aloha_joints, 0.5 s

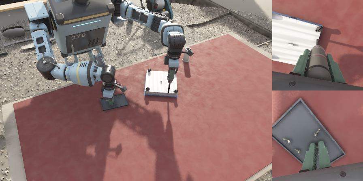R joints 104 11 -79 73 -108 92 6, 573 -39 16, 1 0 -100, 80 -60 1, 7. L joints 117 27 -69 54 75 -103 83, 668 282 164, 1 0 -100, 85 -53 0, 36. Torso joints 347. Base. Camera 1362 -310 909, -63 34 -70, 47 88 1
[2.044, 0.478, -1.202, 0.951, 1.314, -1.802, 1.441, 0.33, 1.811, 0.199, -1.382, 1.269, -1.892, 1.604, 0.108, 0.06, 0.347, 0.000, 0.000, 0.000]

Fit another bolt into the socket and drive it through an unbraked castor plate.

[2.036, 0.479, -1.205, 0.952, 1.311, -1.793, 1.440, 0.01, 1.812, 0.192, -1.383, 1.252, -1.894, 1.599, 0.099, 0.12, 0.347, 0.000, 0.000, 0.000]
